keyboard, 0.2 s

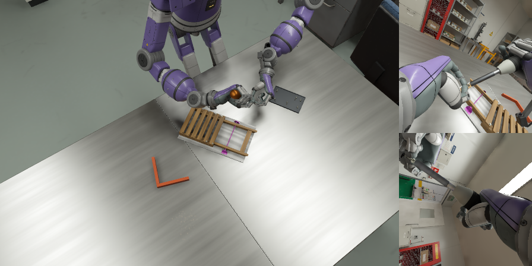R 163 867 545, 68 -9 -73, 58 -56 60, 0, tips 35 63 103, 20 37 70, 5 36 69, -9 32 63. L 193 996 638, -71 40 -57, -60 7 80, 0, tips 18 -41 106, 19 -53 108, 6 -45 63, -10 -43 56. Base. Camera 1100, -3 89 45, 100 3 0

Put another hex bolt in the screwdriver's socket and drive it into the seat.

R> a1 f4 i1 e2 j1 L> thumb 0 -1 -1
